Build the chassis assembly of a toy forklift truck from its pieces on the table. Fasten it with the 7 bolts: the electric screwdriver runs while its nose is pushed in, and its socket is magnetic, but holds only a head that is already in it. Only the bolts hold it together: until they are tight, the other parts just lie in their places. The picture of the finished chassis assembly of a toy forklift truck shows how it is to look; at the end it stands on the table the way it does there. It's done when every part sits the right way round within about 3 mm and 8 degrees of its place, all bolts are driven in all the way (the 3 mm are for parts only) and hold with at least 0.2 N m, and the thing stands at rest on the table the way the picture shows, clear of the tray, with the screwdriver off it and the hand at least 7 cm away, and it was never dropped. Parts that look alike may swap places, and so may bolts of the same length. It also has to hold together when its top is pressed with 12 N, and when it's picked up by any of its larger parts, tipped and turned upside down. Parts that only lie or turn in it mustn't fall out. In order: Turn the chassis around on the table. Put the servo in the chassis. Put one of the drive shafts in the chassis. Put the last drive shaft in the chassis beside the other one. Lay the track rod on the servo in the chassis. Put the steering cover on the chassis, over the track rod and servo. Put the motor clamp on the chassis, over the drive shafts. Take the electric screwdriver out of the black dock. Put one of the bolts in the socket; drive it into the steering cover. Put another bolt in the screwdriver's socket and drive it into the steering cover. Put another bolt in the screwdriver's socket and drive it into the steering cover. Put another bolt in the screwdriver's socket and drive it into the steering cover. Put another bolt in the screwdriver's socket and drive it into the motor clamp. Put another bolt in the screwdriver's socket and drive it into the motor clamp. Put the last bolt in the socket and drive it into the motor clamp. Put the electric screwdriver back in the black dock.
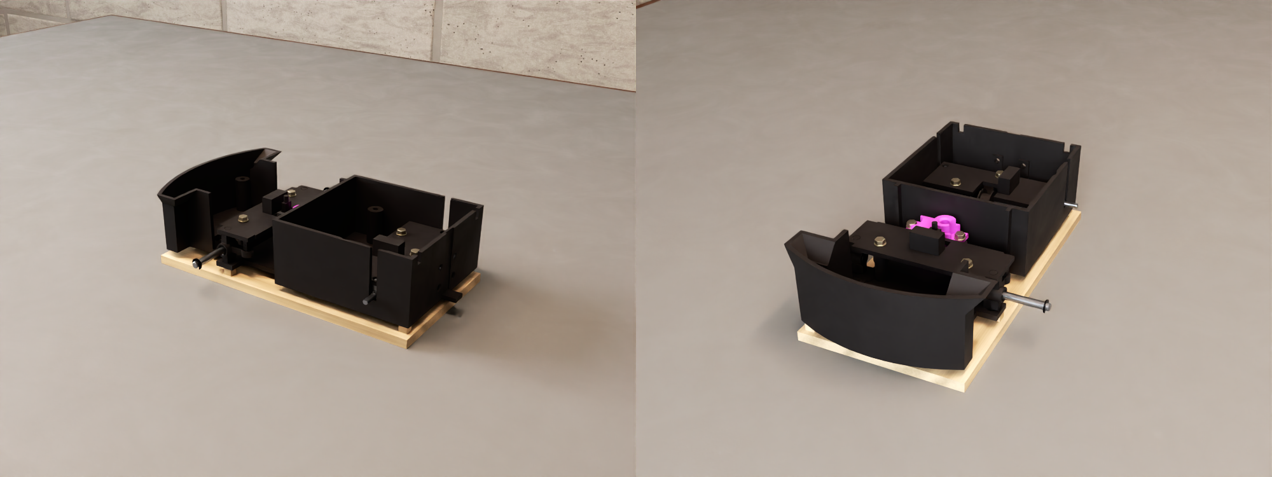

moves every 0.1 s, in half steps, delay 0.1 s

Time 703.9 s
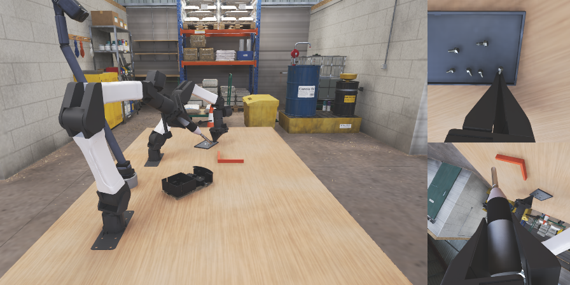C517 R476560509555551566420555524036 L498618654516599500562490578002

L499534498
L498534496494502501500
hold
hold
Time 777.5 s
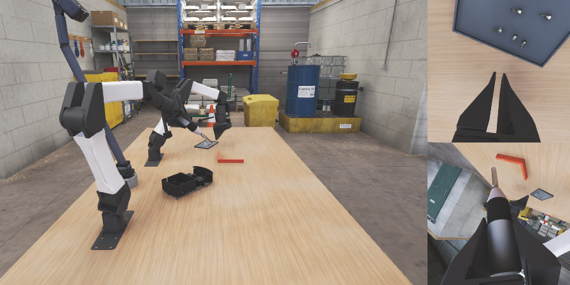C517 R476560509555551566420555524036 L500612643518598499527496596010

hold
hold
hold
hold
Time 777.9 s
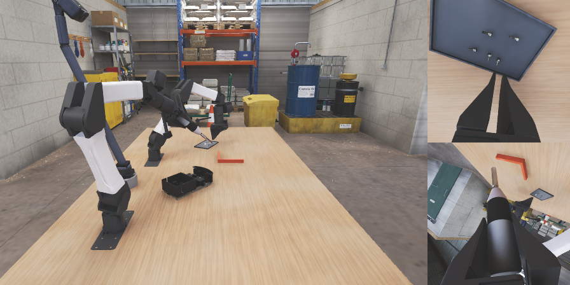C517 R476560509555551566420555524036 L497613649515599503527493596010

L504510520505502502500
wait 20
L503512518
L504524509503506503500
L503540501502512506500
L503550497501514506500
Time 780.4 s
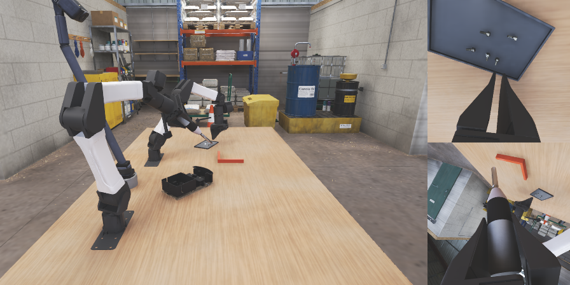C517 R476560509555551566420555524036 L497613649515599504528492596010

L498558496499512509500
L496556495
L497548497
L498538496501506506500
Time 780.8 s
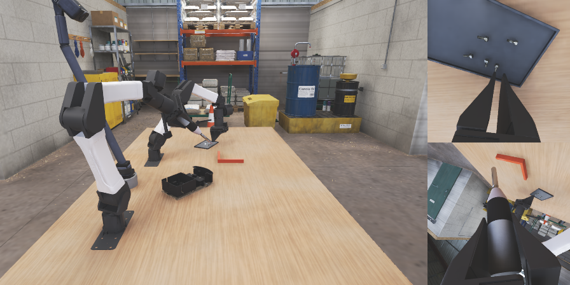C517 R476560509555551566420555524036 L497618649513599502531493595010

hold
hold
hold
hold
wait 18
